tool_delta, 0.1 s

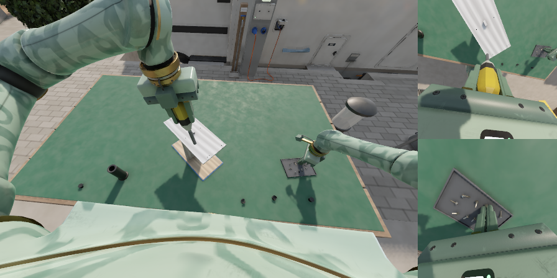R 471 661 292, 0 100 0, 54 0 84, 2. L -66 276 247, 14 99 -1, 99 -15 -2, 33. Base. Head 5 57. Camera 676, 0 84 55, 100 0 0

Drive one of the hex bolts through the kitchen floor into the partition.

R500500501500500500498 L504549506497500502467
